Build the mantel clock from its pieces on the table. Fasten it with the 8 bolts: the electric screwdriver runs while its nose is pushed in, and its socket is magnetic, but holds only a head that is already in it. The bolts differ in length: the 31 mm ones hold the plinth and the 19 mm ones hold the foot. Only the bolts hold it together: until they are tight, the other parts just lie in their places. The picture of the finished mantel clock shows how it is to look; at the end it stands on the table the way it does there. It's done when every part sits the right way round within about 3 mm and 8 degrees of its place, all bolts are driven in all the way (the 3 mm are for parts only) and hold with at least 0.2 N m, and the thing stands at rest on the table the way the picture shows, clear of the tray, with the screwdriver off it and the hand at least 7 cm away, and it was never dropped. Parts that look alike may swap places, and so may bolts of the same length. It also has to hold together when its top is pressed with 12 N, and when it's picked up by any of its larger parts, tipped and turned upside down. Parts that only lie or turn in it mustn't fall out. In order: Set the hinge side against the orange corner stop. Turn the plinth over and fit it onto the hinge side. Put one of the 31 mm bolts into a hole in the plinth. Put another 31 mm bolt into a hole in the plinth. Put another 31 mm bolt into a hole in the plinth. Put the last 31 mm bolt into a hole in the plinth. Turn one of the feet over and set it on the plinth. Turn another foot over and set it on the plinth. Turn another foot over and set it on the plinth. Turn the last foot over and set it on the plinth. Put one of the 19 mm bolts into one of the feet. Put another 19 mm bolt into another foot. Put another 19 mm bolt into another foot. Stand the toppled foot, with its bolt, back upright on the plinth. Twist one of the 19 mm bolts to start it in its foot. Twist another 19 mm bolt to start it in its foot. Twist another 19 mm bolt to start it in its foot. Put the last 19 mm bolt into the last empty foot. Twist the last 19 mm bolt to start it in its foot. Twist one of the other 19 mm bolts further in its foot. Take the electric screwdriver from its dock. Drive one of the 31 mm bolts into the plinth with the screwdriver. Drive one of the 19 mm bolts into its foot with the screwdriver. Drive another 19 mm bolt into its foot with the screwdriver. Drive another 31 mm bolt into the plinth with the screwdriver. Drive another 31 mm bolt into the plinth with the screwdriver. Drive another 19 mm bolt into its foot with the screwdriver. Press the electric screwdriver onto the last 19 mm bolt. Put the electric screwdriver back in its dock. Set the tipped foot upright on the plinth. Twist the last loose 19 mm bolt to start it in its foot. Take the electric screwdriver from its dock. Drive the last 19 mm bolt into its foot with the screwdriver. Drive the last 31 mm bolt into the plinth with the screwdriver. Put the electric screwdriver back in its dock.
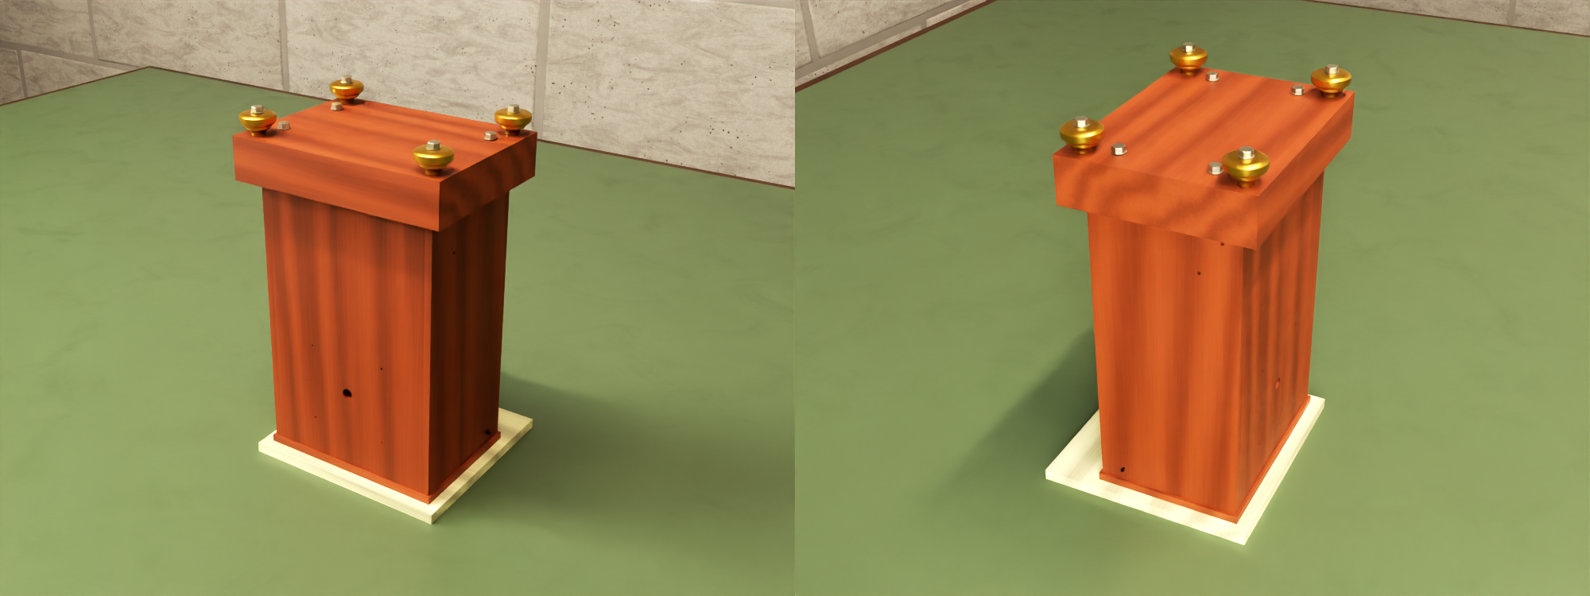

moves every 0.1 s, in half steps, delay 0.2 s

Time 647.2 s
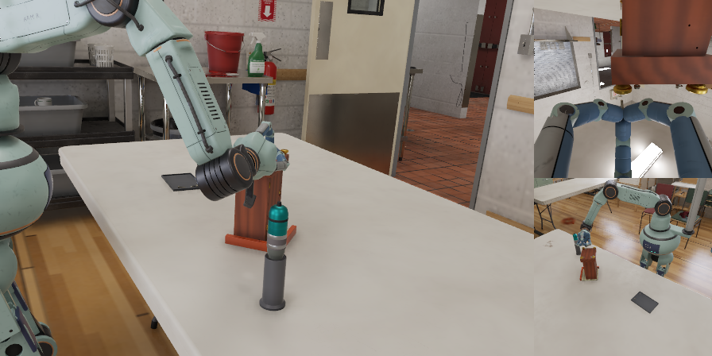C516 R508562520532501595418450528001t500492633i508504632m493504632e441493485

hold
hold
Rm501499499
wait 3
Ri498500498
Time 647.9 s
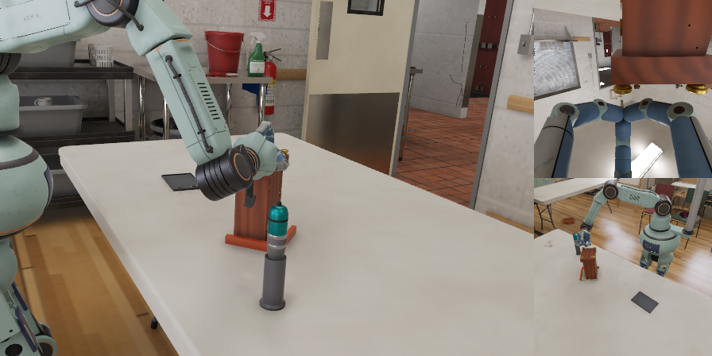C516 R508562520532501595418450528001t500492633i508504632m493504631e441493485

Ri497500499
hold
Ri498499499
R498504501
R499508503497500503500
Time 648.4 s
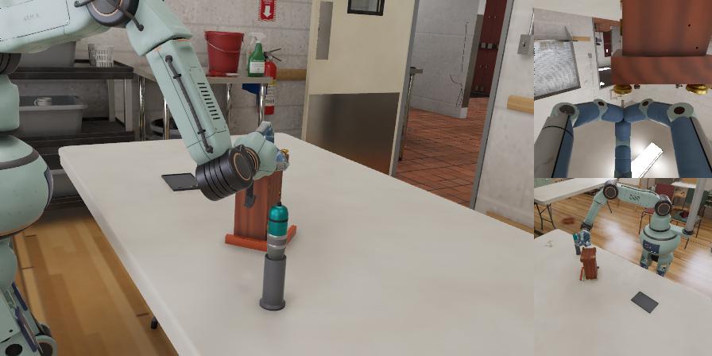C516 R508562520532501595418450528001t500492633i507505632m493504631e441493485

R499508503
R500506500
R500506500
R500506500
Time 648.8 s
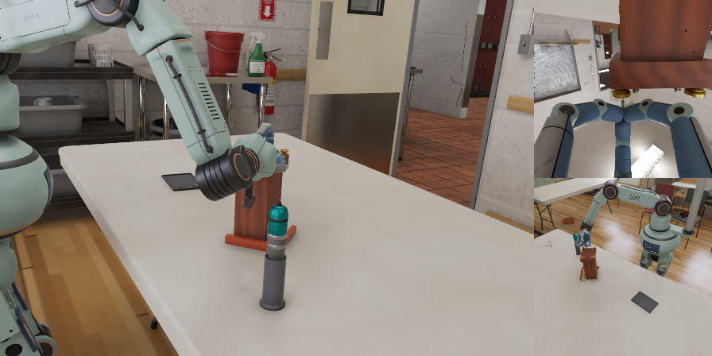C516 R508564521532503595419449529001t500492633i507505632m493504631e441493485

hold
R500502500
hold
hold
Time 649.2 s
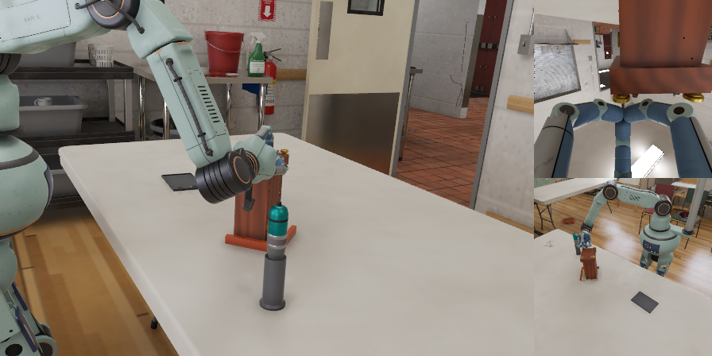C516 R508565521532503595419449529001t500492633i507505632m493504631e442494485

hold
R500502500
hold
R500500500
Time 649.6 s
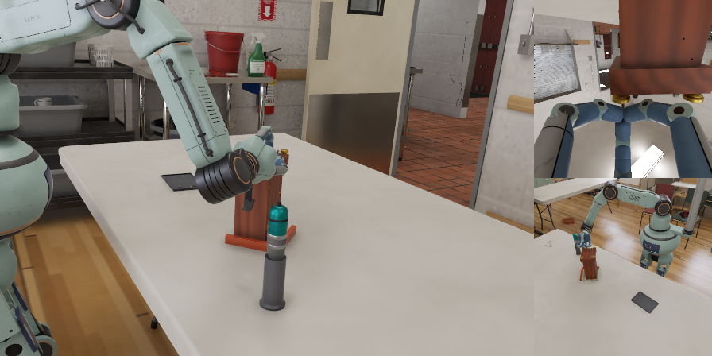C516 R508565521532503595419449529001t500492633i507505632m493504631e442494485

hold
hold
hold
hold
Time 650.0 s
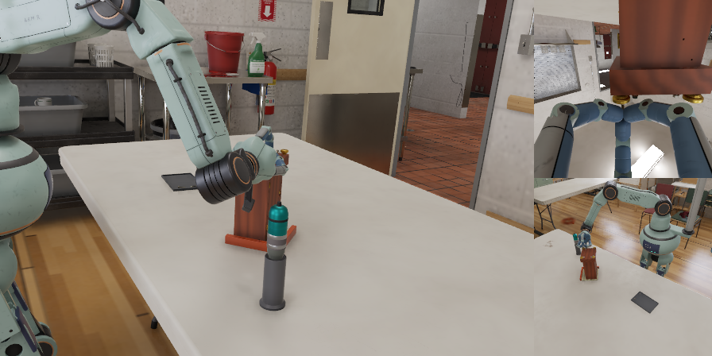C516 R508565521532503595419449529001t500492632i507505632m493504632e442494485

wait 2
R500498500
R500496500
R500494500
R500494500
R500492500
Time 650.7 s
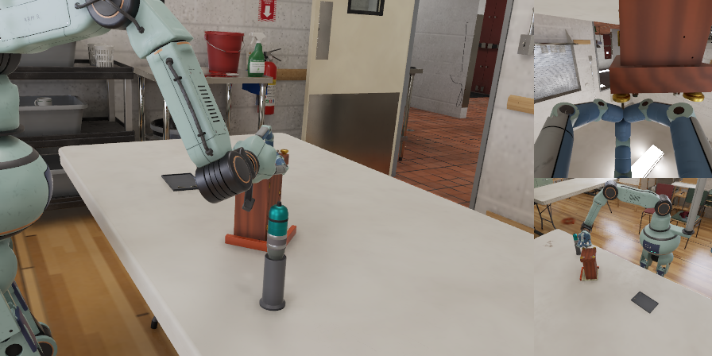C516 R508564521532503595419449529001t500492632i507505632m493504632e441493485

R499488498
hold
hold
hold
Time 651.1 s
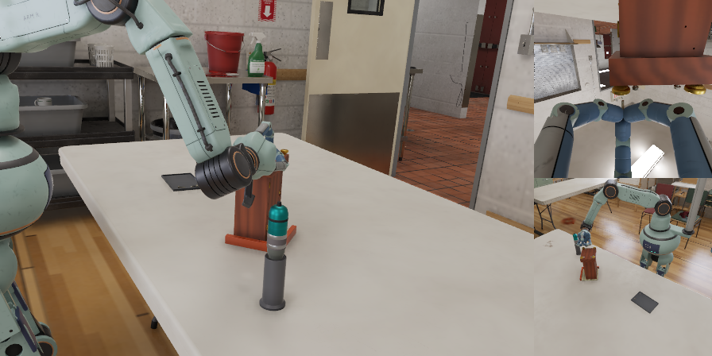C516 R508562520532503595419449529001t500492632i507505632m493504632e441492485

hold
R500498500
hold
R500500500
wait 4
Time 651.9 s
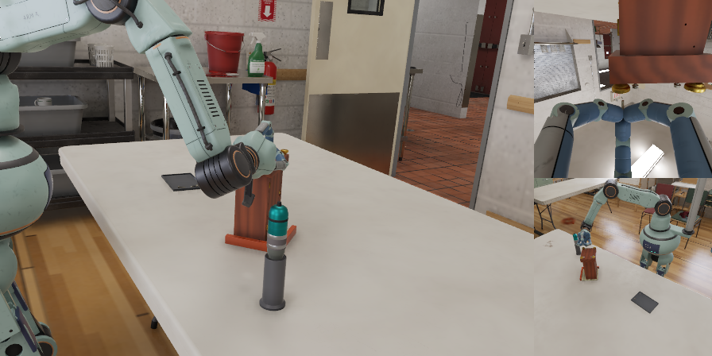C516 R508562520532503595419449529001t500492632i507505632m493504632e441492486

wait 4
R500502500
R503506501503500501500
R504510500503500503500
R502510499
R500508500
R500504500
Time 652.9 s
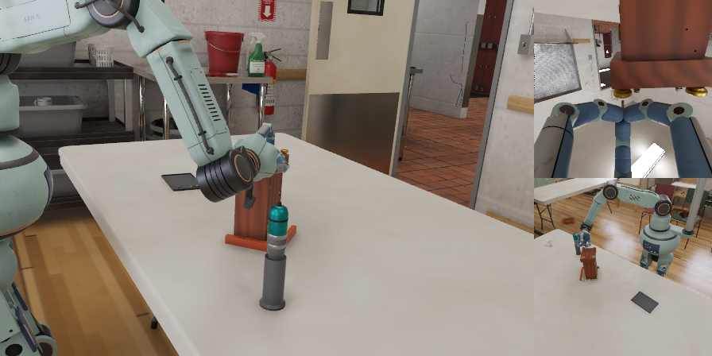C516 R509564520532502595420447528001t500492632i507505632m493504632e442494485

R500504500
hold
R500502500
hold
